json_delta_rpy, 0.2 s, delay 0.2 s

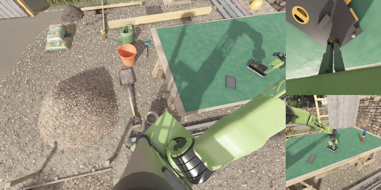R 1047 -147 26, -8 -14 -99, 84 -54 1, 6. Base. Camera -22 235 713, 25 26 -93, 72 -69 0

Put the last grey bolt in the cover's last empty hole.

{"arm": {"position": {"x": 0.3, "y": -0.8, "z": 1.0}, "rotation": {"roll": 1.4, "pitch": -0.7, "yaw": -0.1}, "grip": 0.00}}
